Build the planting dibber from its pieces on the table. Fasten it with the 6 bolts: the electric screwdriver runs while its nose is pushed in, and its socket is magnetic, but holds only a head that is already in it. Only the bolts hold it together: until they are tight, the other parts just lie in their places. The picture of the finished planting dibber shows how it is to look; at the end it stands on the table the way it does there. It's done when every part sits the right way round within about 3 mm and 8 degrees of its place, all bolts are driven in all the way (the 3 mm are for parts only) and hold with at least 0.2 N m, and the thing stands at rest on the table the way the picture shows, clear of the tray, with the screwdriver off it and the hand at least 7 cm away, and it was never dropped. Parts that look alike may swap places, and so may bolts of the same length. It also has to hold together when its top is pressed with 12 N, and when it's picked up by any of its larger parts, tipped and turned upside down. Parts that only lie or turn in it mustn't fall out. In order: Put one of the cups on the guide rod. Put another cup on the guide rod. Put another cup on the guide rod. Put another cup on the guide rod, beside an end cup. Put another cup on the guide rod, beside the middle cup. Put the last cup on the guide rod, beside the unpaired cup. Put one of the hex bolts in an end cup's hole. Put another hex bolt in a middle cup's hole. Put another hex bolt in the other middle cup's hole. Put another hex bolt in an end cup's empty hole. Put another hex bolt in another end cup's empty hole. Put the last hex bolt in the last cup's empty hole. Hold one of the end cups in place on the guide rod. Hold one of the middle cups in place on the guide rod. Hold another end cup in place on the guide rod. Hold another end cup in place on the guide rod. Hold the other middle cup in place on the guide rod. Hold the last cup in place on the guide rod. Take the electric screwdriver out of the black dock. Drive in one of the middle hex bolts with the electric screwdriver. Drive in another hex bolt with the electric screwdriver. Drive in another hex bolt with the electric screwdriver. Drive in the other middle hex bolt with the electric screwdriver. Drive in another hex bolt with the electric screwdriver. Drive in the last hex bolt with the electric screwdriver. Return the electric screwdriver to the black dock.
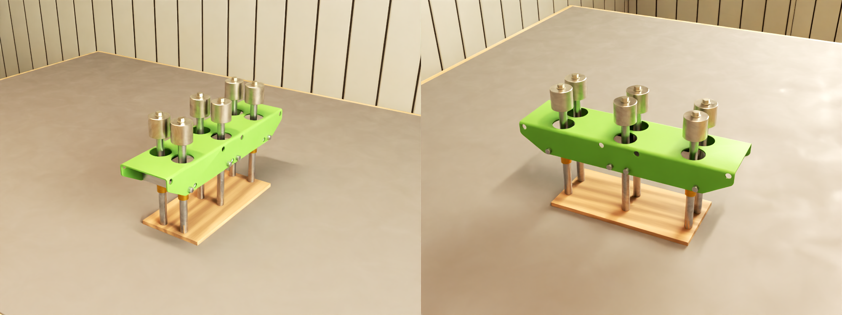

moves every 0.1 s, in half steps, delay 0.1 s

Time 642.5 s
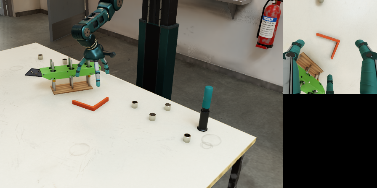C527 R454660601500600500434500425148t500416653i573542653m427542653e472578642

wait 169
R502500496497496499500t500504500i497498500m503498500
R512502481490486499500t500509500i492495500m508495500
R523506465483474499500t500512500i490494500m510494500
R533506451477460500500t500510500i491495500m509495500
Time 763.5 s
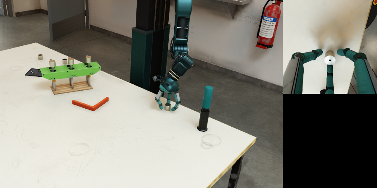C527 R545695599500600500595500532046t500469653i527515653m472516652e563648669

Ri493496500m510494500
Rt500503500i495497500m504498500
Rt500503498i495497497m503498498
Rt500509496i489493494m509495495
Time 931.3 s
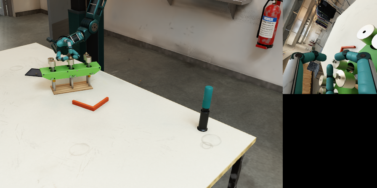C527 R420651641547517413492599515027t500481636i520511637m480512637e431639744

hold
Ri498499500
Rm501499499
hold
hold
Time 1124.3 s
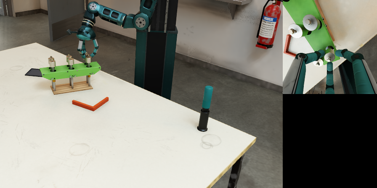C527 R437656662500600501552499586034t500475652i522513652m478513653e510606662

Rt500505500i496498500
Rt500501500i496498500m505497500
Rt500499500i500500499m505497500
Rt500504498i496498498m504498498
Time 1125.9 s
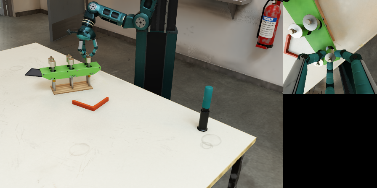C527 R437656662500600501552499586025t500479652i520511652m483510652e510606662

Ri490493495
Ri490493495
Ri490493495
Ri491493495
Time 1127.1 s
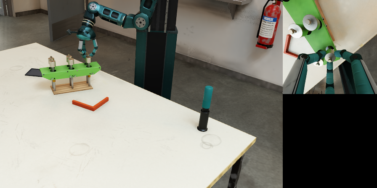C527 R437656662500600501552499586025t500479652i520511652m483510652e510606662

R501498499i491493496
R501496499i491493496
Ri491492496
R500498497t500509497i491492496
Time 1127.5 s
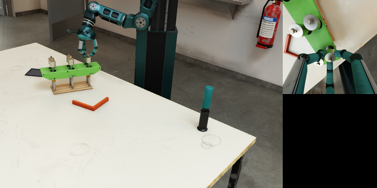C527 R437655662500600501552499586025t500479652i520511652m483510652e510606662

Ri491492495
R502500496i491492495
R503500500i491492495
R503500503i491492495
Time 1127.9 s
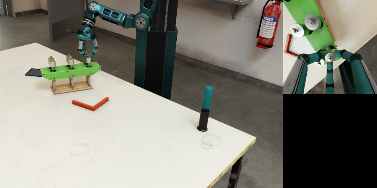C527 R438655661500600501552499586025t500479653i520511652m483510652e510606662

R501500504i491492495
R498498504i491492496
R497498503i491492496
R494498500i491492496
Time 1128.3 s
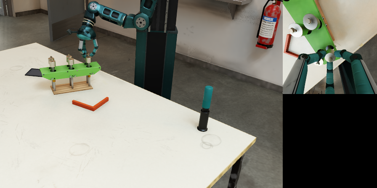C527 R438655662500600501552499586025t500479653i520511652m483510652e510606662

Ri491492495m508496497
R499498496i491492495
Rt500509496i491492495
R503500497i491492495
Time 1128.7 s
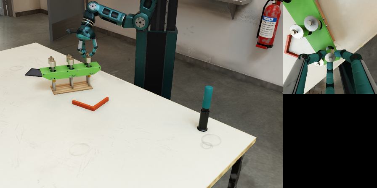C527 R437655661501600500552499586025t500479653i520511652m483510652e510606662

R504500499i491492496
R504500502i491492496
Ri491492496
R500498503i491492495
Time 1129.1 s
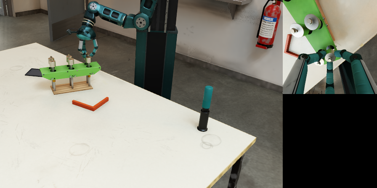C527 R438655661500600501552499586025t500480653i520511652m483510652e510606662

R499500501i490492495
Ri490492495
Ri491492495
Ri491492495
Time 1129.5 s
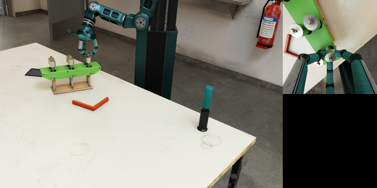C527 R437655662500600501552499586025t500480653i520511652m483510652e510606662

Ri491492495
R500500500i491492495
Ri491492495
Ri491492496
Ri491492496
Ri491492496
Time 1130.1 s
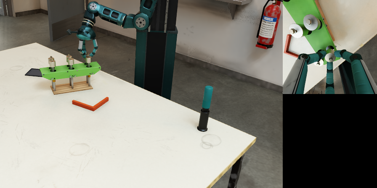C527 R437655662500600501552499586025t500480653i520511652m483510652e510606662

Ri490492495
Ri490492495m508496496
Ri491492495
Ri491492495
Ri491492495
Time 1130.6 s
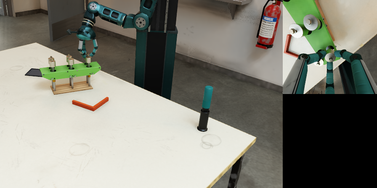C527 R437655662500600501552499586025t500480653i520511652m483510652e510606662

Ri491492495
Ri491492495
Ri491492496m508496497
Ri491492496m508496497
Ri491492496m508496497
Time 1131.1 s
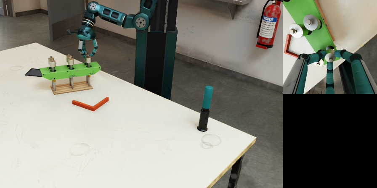C527 R437655662500600501552499586025t500480653i520511652m483510652e510606662

Ri490491495m508496496
Ri490491495m508496496
Ri491492495m508496496
Ri491492495
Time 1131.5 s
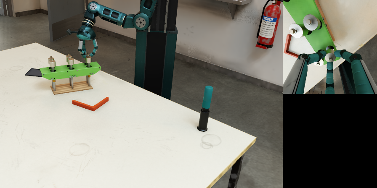C527 R437655662500600501552499586025t500480653i520511653m483510652e510606662

Ri491492495m508496497
Ri491492495
Ri491492495
Ri491492495m508496496
Rt500507497i493494497m506497497
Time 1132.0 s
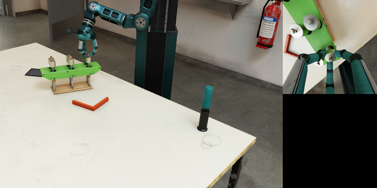C527 R437655662500600501552499586025t500480653i520511652m483510653e510606662

Rt500503499i497498499m502499499
Rt500499500i501500500m499500500
Rt500499500m499501500
Rt500498500i501501500m498501500
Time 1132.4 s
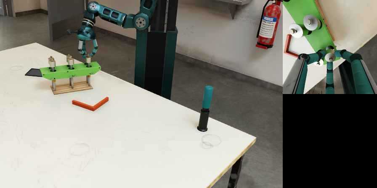C527 R437655662500600501552499586027t500479653i520512653m482510652e510606662

Rt500498500i502501500m498501500
Rt500495500i504503500m495503500
Rt500494500i505503500m494503500
Ri503502500
hold
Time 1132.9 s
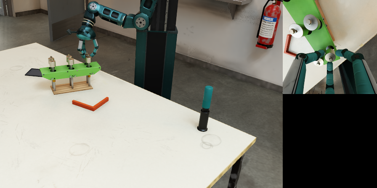C527 R437655662500600501552499586037t500473653i524514653m477513653e510606662

hold
hold
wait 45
R500484500
R500464500501498499500t500499500m499500500
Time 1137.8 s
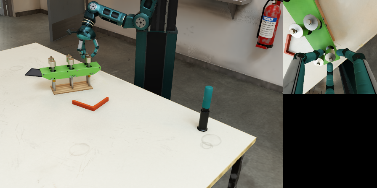C527 R437655662501600501552499586042t500471653i526515653m475515653e510606662

R506454495501496499500t500494500i505503500m494503500
R518454487500494500500t500492500i507504500m493504500
R541458471500486500500
R569462454499478499500
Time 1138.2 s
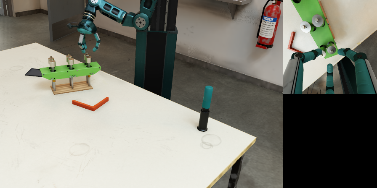C527 R440646660500600501548499588053t500465653i530518653m470517653e510606662

R586470443499474499500
R589478437500472500500
R589484434501470499500
R590486436500470497500
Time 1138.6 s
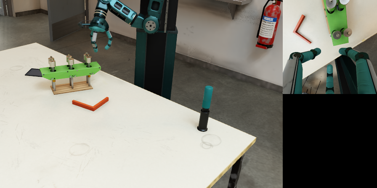C527 R458639647500600501530499595058t500463653i533519653m468519653e521608658

R590490436497470497500
R589494434499472499500
R590494433499472499500
R590494433499470499500
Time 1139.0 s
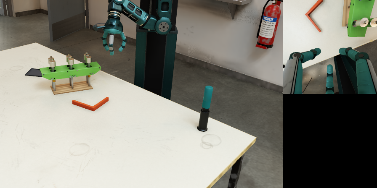C527 R477637634500600502509498600058t500463653i533519653m468519653e536609657

R590496433499470499500
R590498436499472499500
R589500437499472499500
R589500437497470497500
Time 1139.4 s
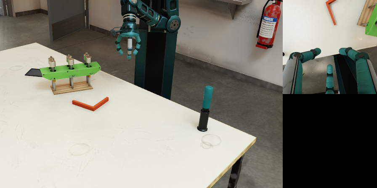C527 R496636620500600502487498599058t500463653i533519653m468519653e546607663

R589498434497470497500
R587498433499472499500
R589498432499472499500
R590500430497470497500
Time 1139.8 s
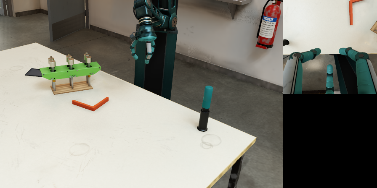C527 R515636606499600502466497594058t500463653i533519653m468519653e543607671

R592502432497470497500
R592504432499470499500
R590504433499472499500
R589502434497472497500
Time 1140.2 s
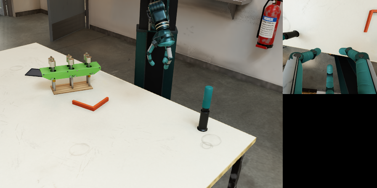C527 R535636592499600502446498584058t500463653i533519653m468519653e534608666

R590500436497470497500
R589500434499470499500
R589502432499472499500
R589502432499472499500
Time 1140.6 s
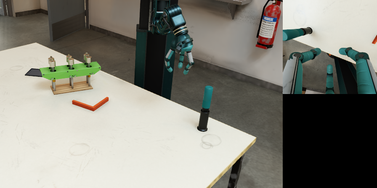C527 R553636579499600502429498571058t500463653i533519653m468519653e533608651

R586504431499470499500
R586506431499470499500
R579510438500474497500
R571512447500478497500
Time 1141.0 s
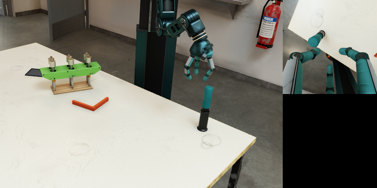C527 R572638565498600501416498554058t500463653i533519653m468519653e539605634

R553512461497484497500
R536512474497490497500
R518508487499494499500
hold
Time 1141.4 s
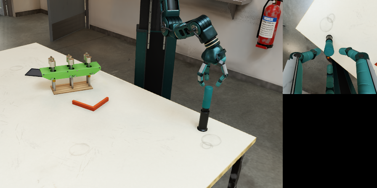C527 R582640558499600501411499545058t500463653i533519653m468519653e544602625

hold
hold
hold
hold
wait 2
